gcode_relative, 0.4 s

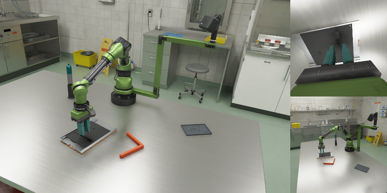R 479 35 61, 0 5 -100, 98 -21 -1, 24. Camera 1200 601 703, -84 -31 -44, -38 92 7

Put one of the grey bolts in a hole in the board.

G91 G1 X0.4 Y-0.7 Z1.3
